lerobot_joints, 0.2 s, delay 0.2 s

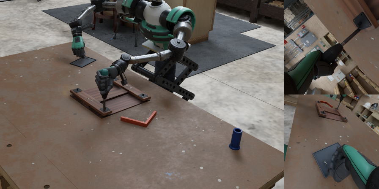R joints 86 75 -82 109 108 -53 -23, 484 -225 774, -20 12 -97, 62 78 -3, 0, tips 18 37 106, 18 58 108, 6 44 74, -10 40 66, -21 39 59. L joints 89 42 -69 54 10 -32 -29, 830 466 937, 56 82 -10, -80 56 20, 0, tips 37 -65 103, 20 -35 72, 5 -34 71, -9 -29 69, -21 -28 68. Torso joints 143. Base. Camera 1723 1672 1714, -60 -65 -47, -75 66 5
{"right_j1.pos": 85.6, "right_j2.pos": 74.9, "right_j3.pos": -81.8, "right_j4.pos": 108.6, "right_j5.pos": 107.7, "right_j6.pos": -52.8, "right_j7.pos": -23.5, "right_grip.pos": 0, "right_thumb_x.pos": 17.8, "right_thumb_y.pos": 36.8, "right_thumb_z.pos": 105.9, "right_index_x.pos": 18.3, "right_index_y.pos": 57.6, "right_index_z.pos": 108.2, "right_middle_x.pos": 6.5, "right_middle_y.pos": 43.8, "right_middle_z.pos": 74.1, "right_ring_x.pos": -10.2, "right_ring_y.pos": 39.9, "right_ring_z.pos": 66.2, "right_little_x.pos": -21.0, "right_little_y.pos": 39.3, "right_little_z.pos": 59.2, "left_j1.pos": 89.0, "left_j2.pos": 41.7, "left_j3.pos": -68.5, "left_j4.pos": 54.4, "left_j5.pos": 9.6, "left_j6.pos": -32.3, "left_j7.pos": -28.5, "left_grip.pos": 0, "left_thumb_x.pos": 37.0, "left_thumb_y.pos": -64.8, "left_thumb_z.pos": 102.7, "left_index_x.pos": 19.6, "left_index_y.pos": -35.4, "left_index_z.pos": 71.7, "left_middle_x.pos": 5.4, "left_middle_y.pos": -33.8, "left_middle_z.pos": 71.5, "left_ring_x.pos": -8.8, "left_ring_y.pos": -28.8, "left_ring_z.pos": 68.6, "left_little_x.pos": -20.9, "left_little_y.pos": -27.7, "left_little_z.pos": 67.5, "t1.pos": 142.8, "forward.pos": 0.0, "left.pos": 0.0, "turn_left.pos": 0.0}

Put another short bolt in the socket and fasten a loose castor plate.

{"right_j1.pos": 85.8, "right_j2.pos": 74.9, "right_j3.pos": -81.7, "right_j4.pos": 108.7, "right_j5.pos": 107.7, "right_j6.pos": -53.0, "right_j7.pos": -23.3, "right_grip.pos": 0, "right_thumb_x.pos": 17.8, "right_thumb_y.pos": 36.9, "right_thumb_z.pos": 105.9, "right_index_x.pos": 18.3, "right_index_y.pos": 57.2, "right_index_z.pos": 108.0, "right_middle_x.pos": 6.4, "right_middle_y.pos": 43.9, "right_middle_z.pos": 74.3, "right_ring_x.pos": -10.3, "right_ring_y.pos": 39.8, "right_ring_z.pos": 66.2, "right_little_x.pos": -21.5, "right_little_y.pos": 39.4, "right_little_z.pos": 58.4, "left_j1.pos": 87.3, "left_j2.pos": 41.2, "left_j3.pos": -65.5, "left_j4.pos": 54.5, "left_j5.pos": 8.6, "left_j6.pos": -32.4, "left_j7.pos": -30.0, "left_grip.pos": 0, "left_thumb_x.pos": 34.5, "left_thumb_y.pos": -72.4, "left_thumb_z.pos": 98.3, "left_index_x.pos": 21.5, "left_index_y.pos": -43.7, "left_index_z.pos": 51.7, "left_middle_x.pos": 5.5, "left_middle_y.pos": -44.8, "left_middle_z.pos": 54.5, "left_ring_x.pos": -10.7, "left_ring_y.pos": -39.8, "left_ring_z.pos": 49.6, "left_little_x.pos": -22.8, "left_little_y.pos": -40.7, "left_little_z.pos": 46.7, "t1.pos": 141.7, "forward.pos": 0.0, "left.pos": 0.0, "turn_left.pos": 0.0}
